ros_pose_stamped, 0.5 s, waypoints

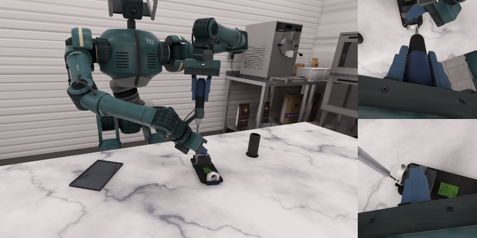R 514 130 60, -19 74 -64, 97 25 0, 0. L 474 128 238, 1 -1 -100, -58 -82 0, 31. Base. Camera 1051 -213 373, -86 40 -31, 41 91 4
right_pose: {position: {x: 0.5143, y: 0.1305, z: 0.0596}, orientation: {x: -0.555, y: -0.717, z: -0.259, w: 0.333}}
right_gripper: {position: 0.0000}
left_pose: {position: {x: 0.4742, y: 0.1283, z: 0.2379}, orientation: {x: 0.953, y: -0.304, z: 0.007, w: 0.003}}
left_gripper: {position: 0.0306}
base: {forward: 0.0000, left: 0.0000, turn_left: 0.000}

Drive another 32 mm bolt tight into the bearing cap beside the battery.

right_pose: {position: {x: 0.5143, y: 0.1304, z: 0.0600}, orientation: {x: -0.555, y: -0.717, z: -0.259, w: 0.333}}
left_pose: {position: {x: 0.4753, y: 0.1279, z: 0.2321}, orientation: {x: 0.953, y: -0.304, z: 0.007, w: 0.003}}
left_gripper: {position: 0.0006}
base: {forward: 0.0000, left: 0.0001, turn_left: 0.000}
